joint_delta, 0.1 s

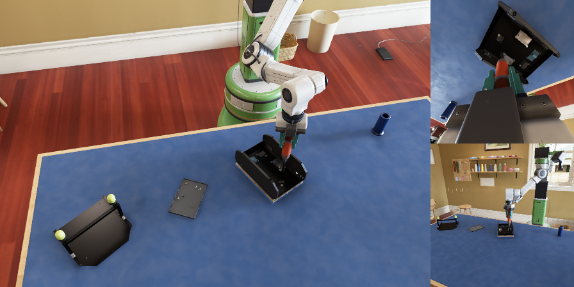R joints 60 44 -65 99 44 -111 39, 828 -197 931, 3 3 -100, -35 -93 -4, 30. Torso joints 505. Base. Camera 1539 -594 1819, -64 13 -75, 20 98 0

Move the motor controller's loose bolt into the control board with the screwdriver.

R493506495488499486504470 B500500500
